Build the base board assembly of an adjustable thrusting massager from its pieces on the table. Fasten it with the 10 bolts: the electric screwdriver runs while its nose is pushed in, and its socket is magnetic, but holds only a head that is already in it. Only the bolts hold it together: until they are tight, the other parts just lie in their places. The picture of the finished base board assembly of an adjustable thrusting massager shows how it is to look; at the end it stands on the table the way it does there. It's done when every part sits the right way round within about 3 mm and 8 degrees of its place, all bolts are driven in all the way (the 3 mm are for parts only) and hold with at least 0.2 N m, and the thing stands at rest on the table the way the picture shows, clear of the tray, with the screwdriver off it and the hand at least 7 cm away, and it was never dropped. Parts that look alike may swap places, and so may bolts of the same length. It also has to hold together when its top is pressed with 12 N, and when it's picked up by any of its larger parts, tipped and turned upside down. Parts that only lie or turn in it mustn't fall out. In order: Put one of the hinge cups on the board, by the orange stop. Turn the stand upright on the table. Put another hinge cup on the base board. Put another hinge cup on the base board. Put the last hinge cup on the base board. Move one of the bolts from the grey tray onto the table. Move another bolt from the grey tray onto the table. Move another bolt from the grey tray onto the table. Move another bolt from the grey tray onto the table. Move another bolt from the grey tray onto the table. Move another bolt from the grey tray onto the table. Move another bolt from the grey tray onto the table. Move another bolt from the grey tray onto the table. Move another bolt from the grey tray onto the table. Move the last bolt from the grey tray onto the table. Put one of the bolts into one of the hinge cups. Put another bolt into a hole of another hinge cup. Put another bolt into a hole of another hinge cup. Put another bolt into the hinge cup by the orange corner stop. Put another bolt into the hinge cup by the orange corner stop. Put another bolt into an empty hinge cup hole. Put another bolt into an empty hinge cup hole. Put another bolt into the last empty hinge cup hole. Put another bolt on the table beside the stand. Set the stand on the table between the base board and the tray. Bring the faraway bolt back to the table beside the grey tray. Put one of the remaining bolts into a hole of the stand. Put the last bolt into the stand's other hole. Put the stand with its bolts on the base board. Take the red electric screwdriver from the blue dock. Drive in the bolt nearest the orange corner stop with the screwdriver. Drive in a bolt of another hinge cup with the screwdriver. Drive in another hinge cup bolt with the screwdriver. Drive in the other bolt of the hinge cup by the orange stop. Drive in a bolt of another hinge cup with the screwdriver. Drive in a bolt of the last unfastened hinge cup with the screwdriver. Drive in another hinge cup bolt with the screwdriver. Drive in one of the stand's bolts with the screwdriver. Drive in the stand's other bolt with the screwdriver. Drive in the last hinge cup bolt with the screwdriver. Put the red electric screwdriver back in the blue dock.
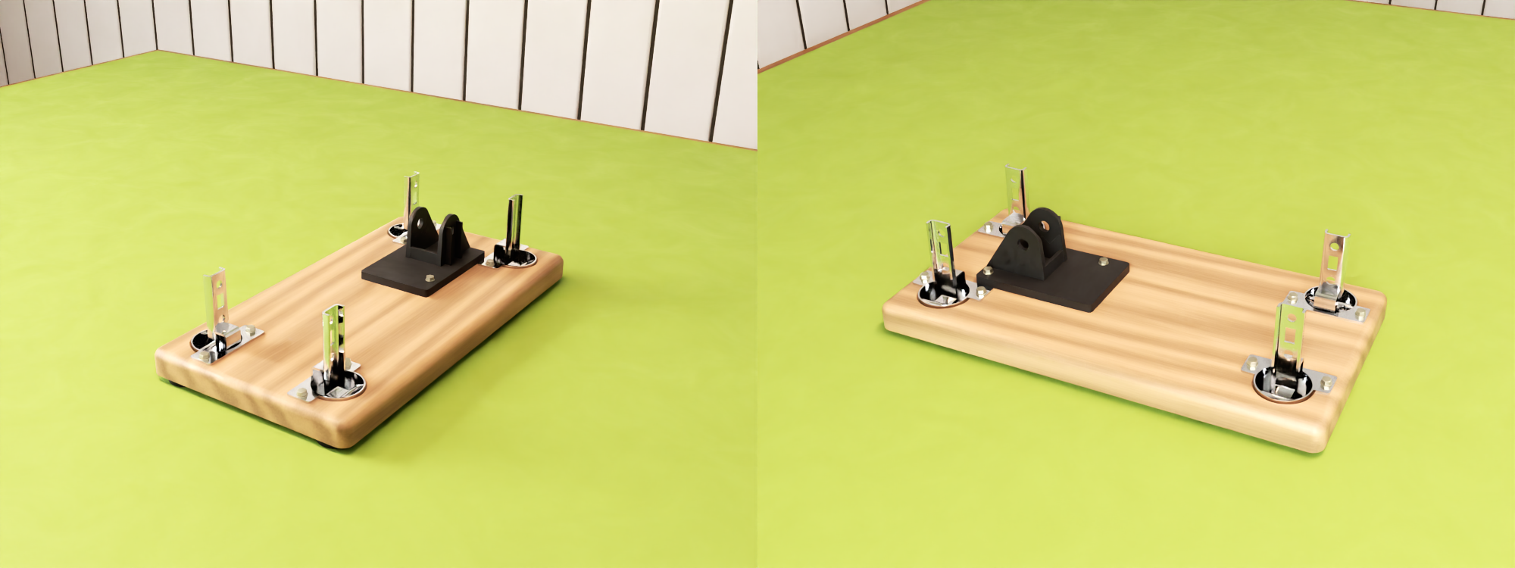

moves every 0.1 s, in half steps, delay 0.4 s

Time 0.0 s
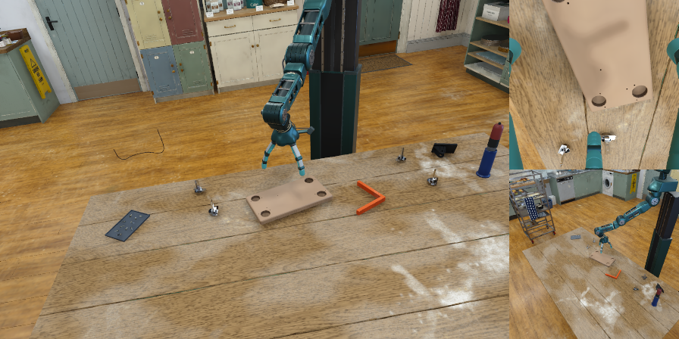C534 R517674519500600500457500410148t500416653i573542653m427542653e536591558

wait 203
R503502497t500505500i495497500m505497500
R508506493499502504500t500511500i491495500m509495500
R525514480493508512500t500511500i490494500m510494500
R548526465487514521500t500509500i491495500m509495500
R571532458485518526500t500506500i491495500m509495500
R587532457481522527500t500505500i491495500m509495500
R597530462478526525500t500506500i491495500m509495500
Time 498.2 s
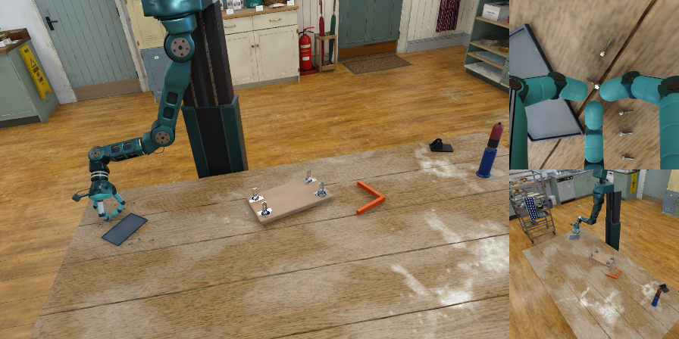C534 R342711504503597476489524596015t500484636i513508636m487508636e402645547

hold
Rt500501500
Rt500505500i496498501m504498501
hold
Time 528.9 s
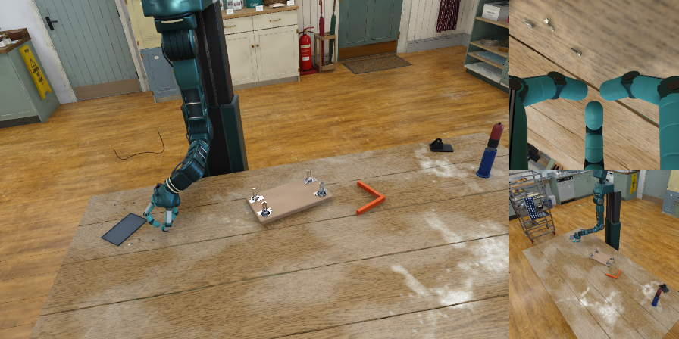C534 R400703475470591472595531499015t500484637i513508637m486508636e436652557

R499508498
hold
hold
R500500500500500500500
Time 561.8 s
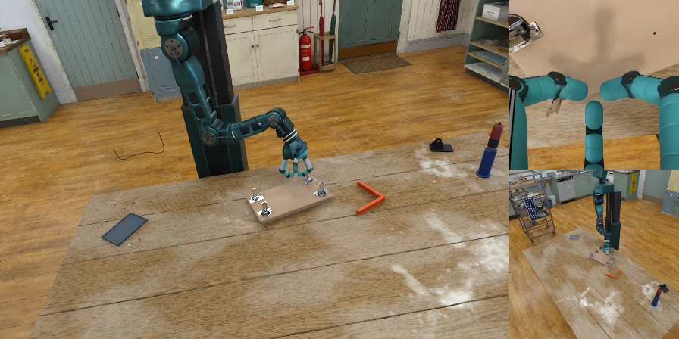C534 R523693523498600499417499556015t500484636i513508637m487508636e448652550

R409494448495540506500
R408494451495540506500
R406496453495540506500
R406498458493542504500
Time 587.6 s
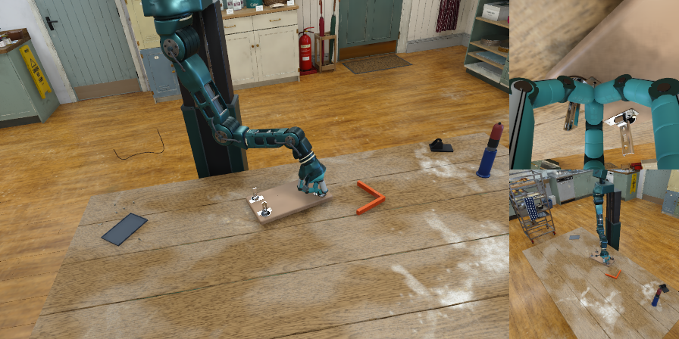C534 R542704511511598518438492578000t500492636i508504636m493504636e464647541

R501502502
R501502502
R501502502
R501502502
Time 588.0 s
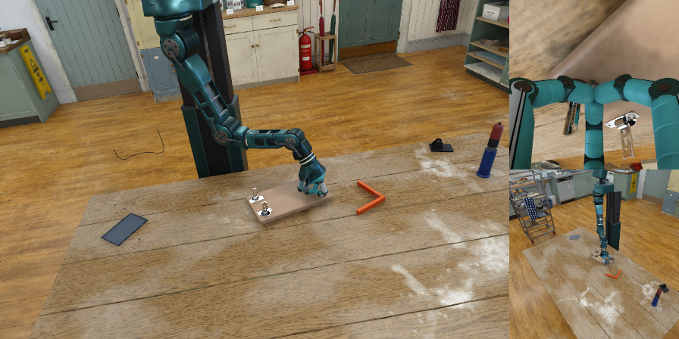C534 R542705511511598518438492578000t500492636i508504636m493504636e464647541

hold
R500504500
hold
hold
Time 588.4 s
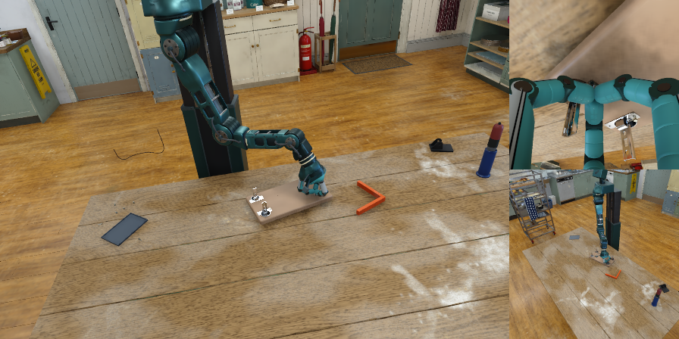C534 R542705511511598518438492578000t500492636i508504636m493504636e464647541

hold
hold
hold
hold
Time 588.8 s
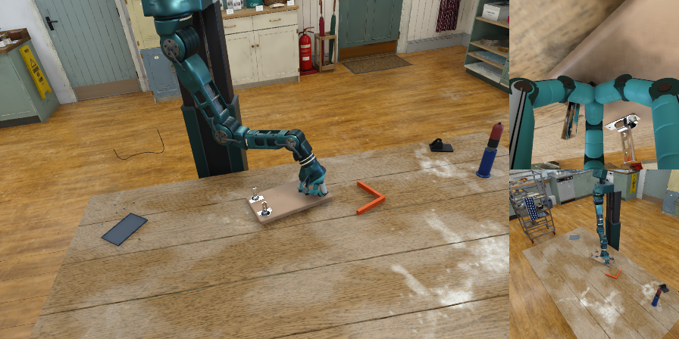C534 R542706511511598518438492578000t500492636i508504636m493504636e464647541

hold
R501500502495500504500
R501500502488500508500
R501500504484500509500
R501500504484500509500
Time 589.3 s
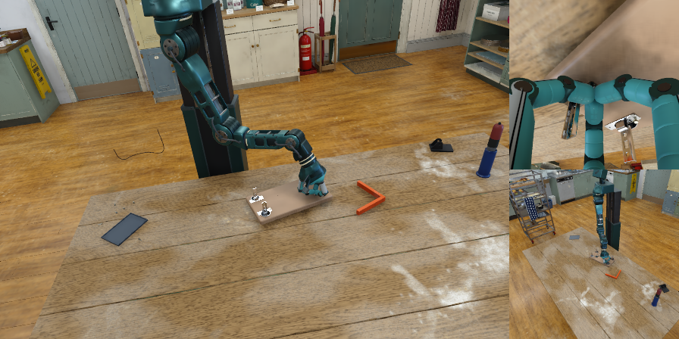C534 R542706511511598518438492578000t500492636i508504636m493504636e464647541

R501500504484500509500
R501500504484500509500
R501500502489500505500
hold
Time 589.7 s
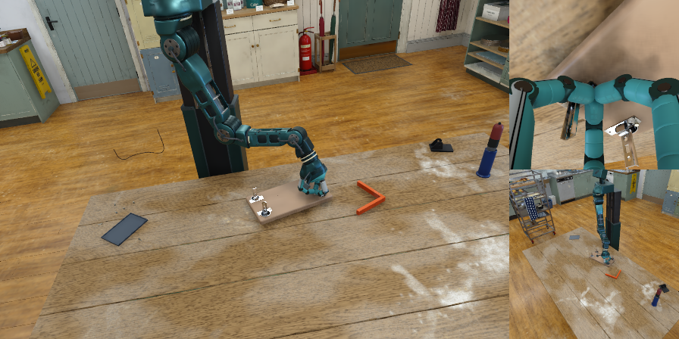C534 R542706511505599509438496579000t500492636i508504636m493504636e466647542

R500502500
hold
R500504500
R500504500
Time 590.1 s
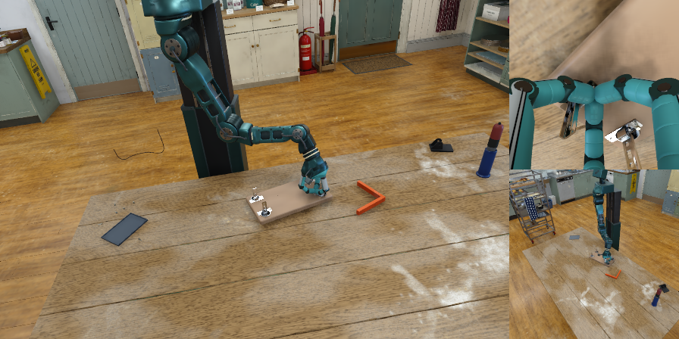C534 R542706512500600500439500579000t500492636i508504636m493504636e467646544

R500504500
R500504500
Rt500501500i499499500m501500500
Rt500499500i501500500m499500500
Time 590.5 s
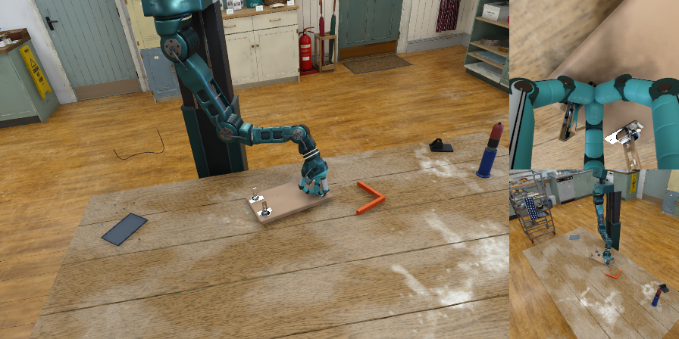C534 R542707512500600500438500579000t500492636i508504636m493504636e468646544

hold
Rt500498500i502501500m498501500
Rt500497500i502501500m497502500
hold
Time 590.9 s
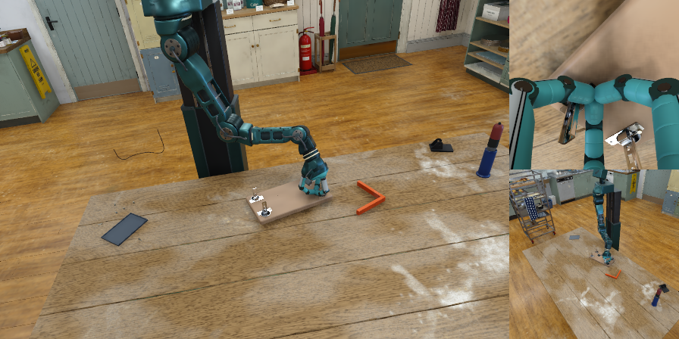C534 R542707512501600500438500579000t500492636i508504637m493504636e468646544

hold
Rt500499500i501501500
Rt500498500i502501500m498501500
R500498500t500499500i501501500m499501500
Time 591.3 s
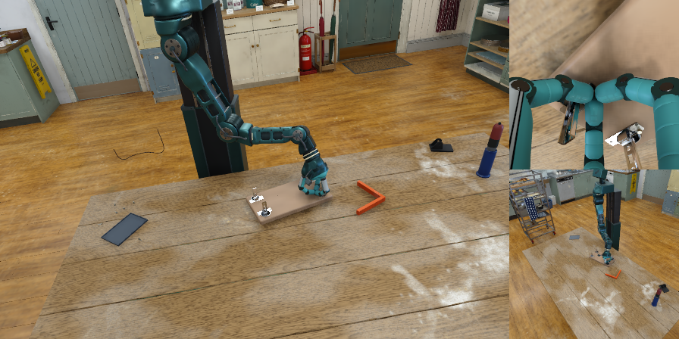C534 R542707512500600500438500579005t500489636i509505636m491505636e468646544

R500496500506500498500t500496500i503502500m497502500
R498496499513500494500t500497500
R497496497516500491500
R498494499517500488500
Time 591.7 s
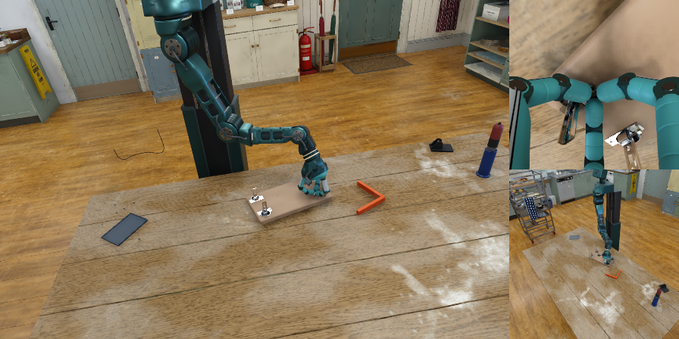C534 R542707512500600500438500579009t500487636i511506636m489506636e468646544

R499492498508500493500
R500490500496500501500
R502488501490500507500
R502488501488500508500
